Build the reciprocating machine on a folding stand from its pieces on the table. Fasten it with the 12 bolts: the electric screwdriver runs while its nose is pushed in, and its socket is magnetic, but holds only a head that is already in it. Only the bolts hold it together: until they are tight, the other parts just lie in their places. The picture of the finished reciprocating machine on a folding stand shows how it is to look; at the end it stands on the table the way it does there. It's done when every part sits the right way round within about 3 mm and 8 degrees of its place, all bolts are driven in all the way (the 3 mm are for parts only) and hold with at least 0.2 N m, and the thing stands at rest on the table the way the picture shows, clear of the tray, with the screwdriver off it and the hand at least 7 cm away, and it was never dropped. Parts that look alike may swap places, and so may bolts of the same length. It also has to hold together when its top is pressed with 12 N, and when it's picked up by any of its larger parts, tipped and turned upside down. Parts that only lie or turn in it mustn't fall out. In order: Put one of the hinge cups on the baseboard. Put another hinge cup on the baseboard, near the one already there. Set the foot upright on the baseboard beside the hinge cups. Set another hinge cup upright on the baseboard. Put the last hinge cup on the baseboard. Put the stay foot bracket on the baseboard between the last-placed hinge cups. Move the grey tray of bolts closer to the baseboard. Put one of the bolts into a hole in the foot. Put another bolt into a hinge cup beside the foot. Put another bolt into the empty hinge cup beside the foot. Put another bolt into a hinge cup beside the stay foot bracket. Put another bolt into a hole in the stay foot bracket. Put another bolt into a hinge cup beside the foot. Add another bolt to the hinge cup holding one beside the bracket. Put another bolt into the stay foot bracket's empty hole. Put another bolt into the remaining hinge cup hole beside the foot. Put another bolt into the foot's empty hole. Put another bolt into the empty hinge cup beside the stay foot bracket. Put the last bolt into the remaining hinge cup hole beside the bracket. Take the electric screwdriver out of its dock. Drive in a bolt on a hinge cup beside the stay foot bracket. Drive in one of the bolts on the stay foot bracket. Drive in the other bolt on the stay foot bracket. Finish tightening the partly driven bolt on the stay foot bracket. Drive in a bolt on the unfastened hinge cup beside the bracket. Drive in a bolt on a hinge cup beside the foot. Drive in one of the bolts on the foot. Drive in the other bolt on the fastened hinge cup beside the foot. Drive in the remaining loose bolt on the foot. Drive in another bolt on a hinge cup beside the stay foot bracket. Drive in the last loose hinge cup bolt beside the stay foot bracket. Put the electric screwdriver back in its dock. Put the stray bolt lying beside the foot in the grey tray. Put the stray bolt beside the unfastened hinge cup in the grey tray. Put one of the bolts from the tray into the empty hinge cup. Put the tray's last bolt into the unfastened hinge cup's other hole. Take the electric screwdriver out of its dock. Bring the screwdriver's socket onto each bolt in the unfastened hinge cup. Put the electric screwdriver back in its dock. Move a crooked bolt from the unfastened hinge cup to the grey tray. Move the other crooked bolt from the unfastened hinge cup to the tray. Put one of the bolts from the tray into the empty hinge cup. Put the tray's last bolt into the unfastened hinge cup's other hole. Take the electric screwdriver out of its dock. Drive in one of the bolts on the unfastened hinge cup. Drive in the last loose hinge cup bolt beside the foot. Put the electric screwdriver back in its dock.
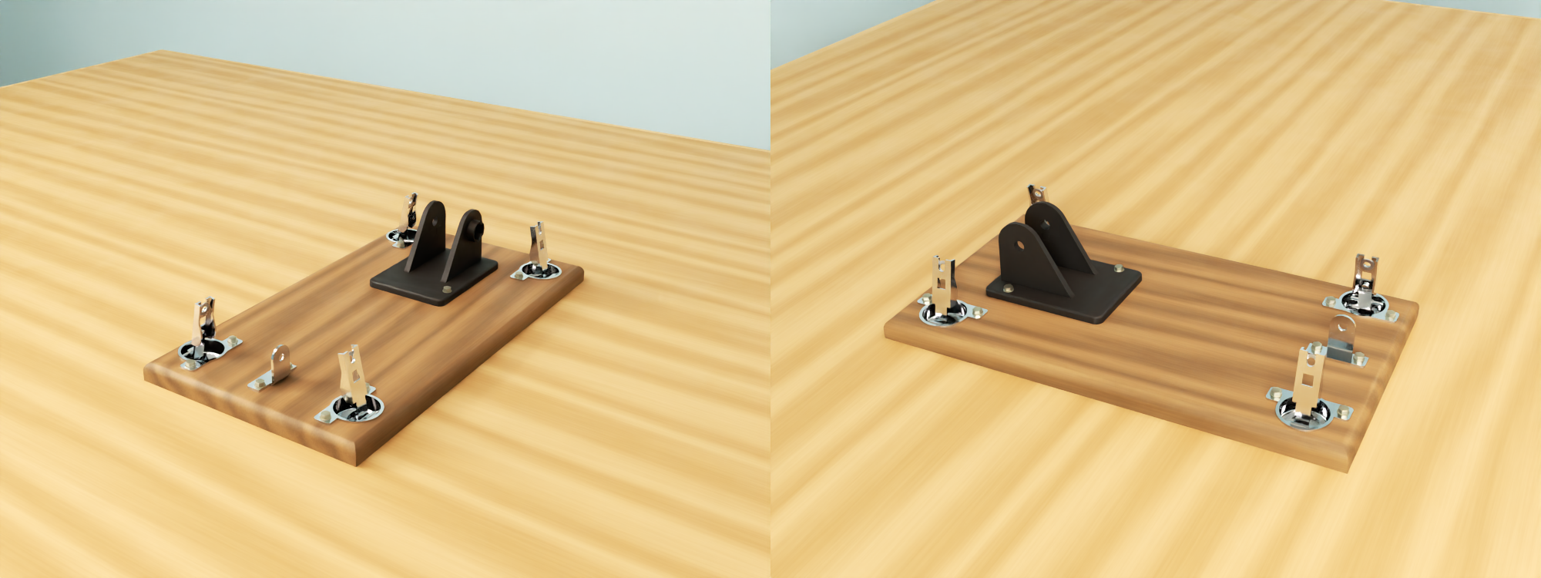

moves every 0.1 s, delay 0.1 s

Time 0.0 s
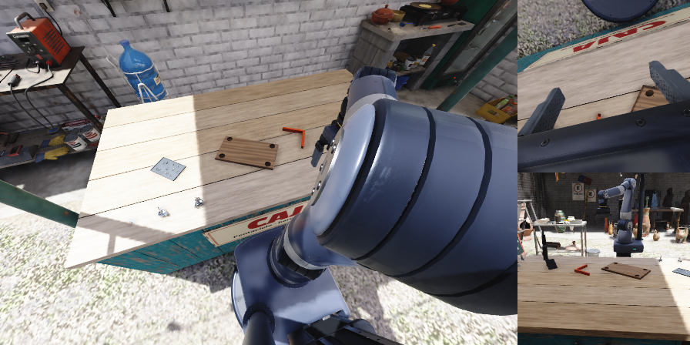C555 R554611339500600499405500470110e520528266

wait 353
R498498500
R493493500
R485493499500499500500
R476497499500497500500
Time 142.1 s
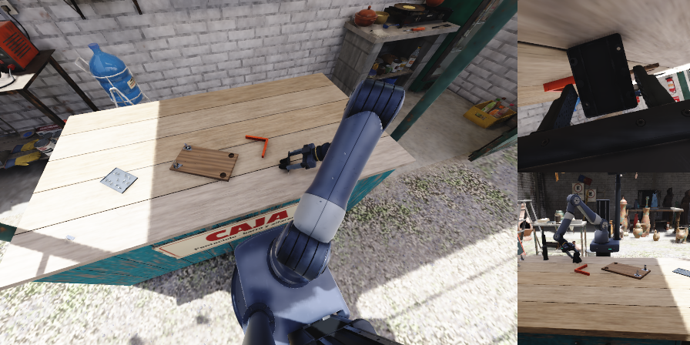C555 R535664381420557518479500402074e562557334

R509487498
R508482497500500499500
R506475498500500498500
R503474499499500494500
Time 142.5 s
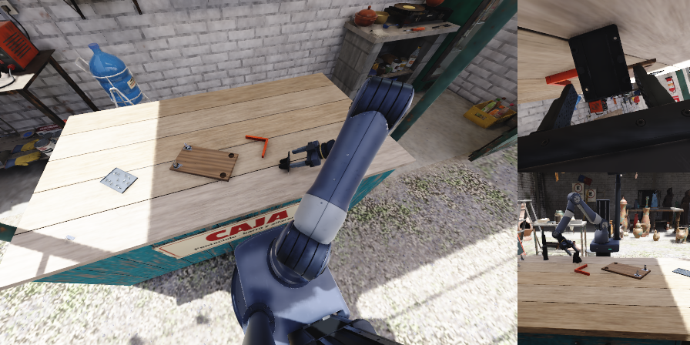C555 R539658380420557518479501402074e562553331

R499481499497500488500
R496488500496500484500
R494493501496500483500
R494495501496500482483
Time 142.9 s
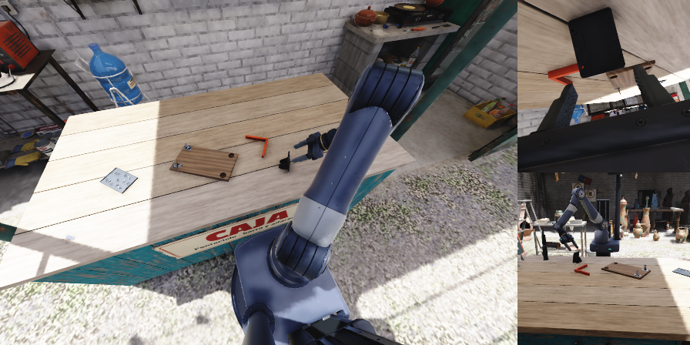C555 R539649380430570515478500402074e554543324

R495496501497500482500
R495497501497500483500
R494497501496500482500
R494498501496500482500
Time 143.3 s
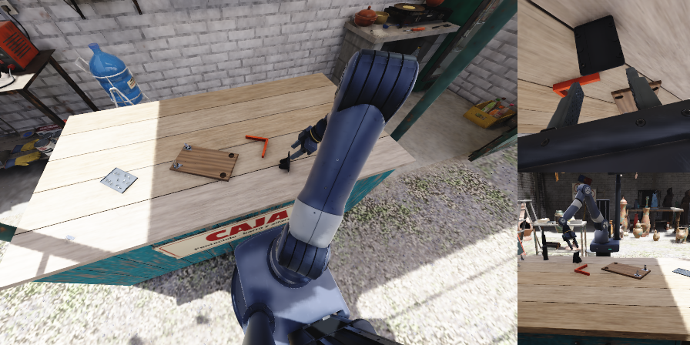C555 R537648380451587511478500402057e544537319

R494499501496500482500
R494499501496500482500
R494499501497500483500
R495500501497500483500
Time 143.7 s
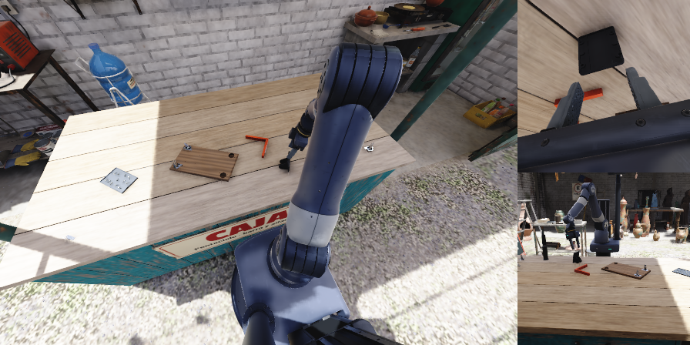C555 R534647381477597505478500402057e535534317

R494501501496500482500
R494502501496500482500
R495502501496500482500
R495502501496500483500
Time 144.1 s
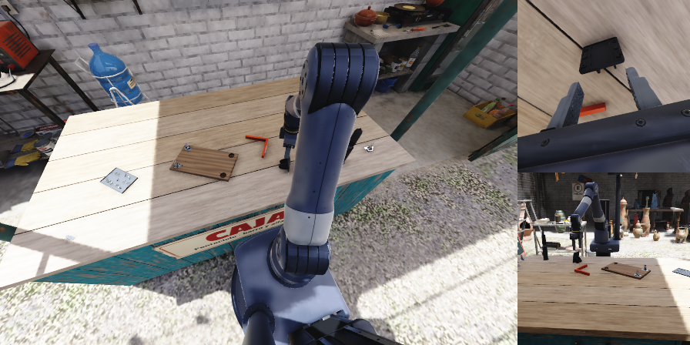C555 R532648382504600499479500402057e528534318

R494503500496500482500
R495504500496500482500
R495504500496500482500
R495504501496500482500
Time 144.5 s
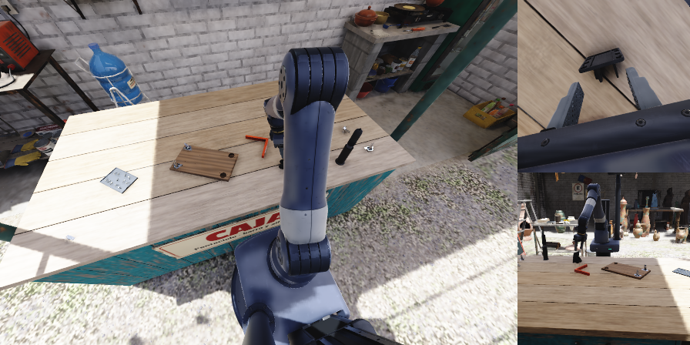C555 R529649382530595493479500402057e520538323

R495504501497500483500
R495505501497500483500
R496506500496500482500
R496507500496500482500
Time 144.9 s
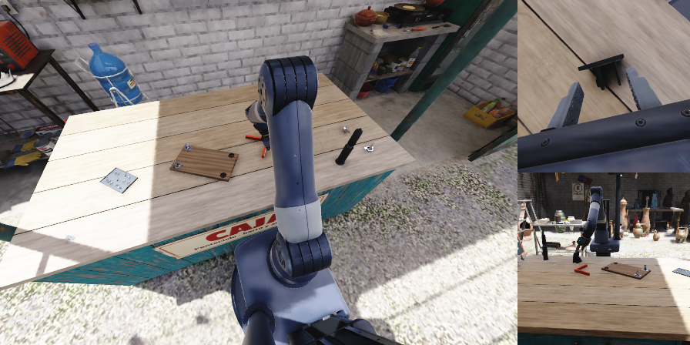C556 R525652384555583489480500402057e510545332

R496508500496500482500
R496509500496500483500
R497511500497500484500
R499513500498500487500
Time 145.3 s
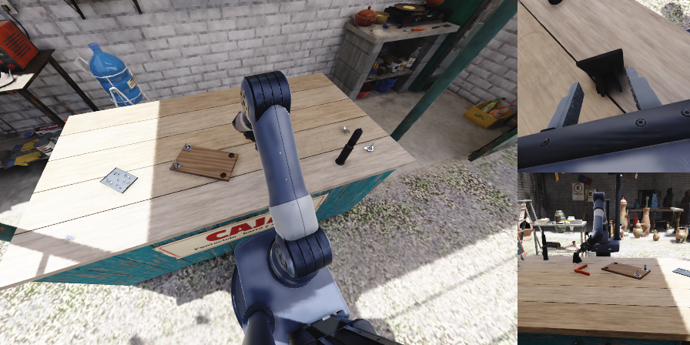C556 R523655385575564484480500402057e501556340

R500516499498500490500
R502516499498500493500
R504515499
R504509499
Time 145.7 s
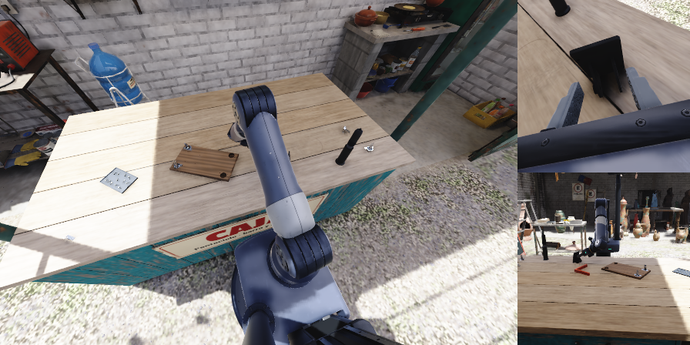C556 R523662385584551483480500402057e495567346

R503504498
hold
hold
hold
